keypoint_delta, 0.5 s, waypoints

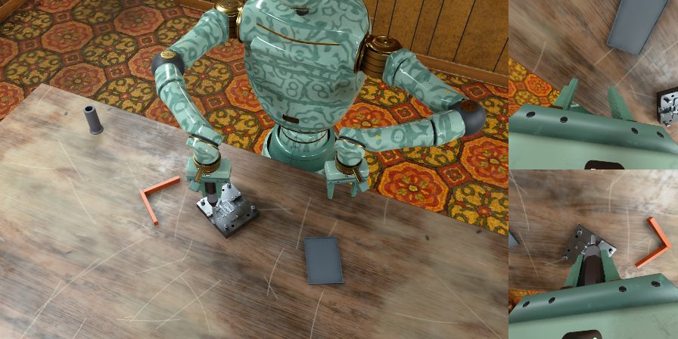R -136 1113 832, 0 100 0, -100 0 8, 29. L 228 1157 859, -1 100 0, -99 -1 -11, 56. Base. Camera 1279, -1 77 63, 100 2 0

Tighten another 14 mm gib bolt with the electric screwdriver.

R500506499490500503510500501 L500500499 B500500500
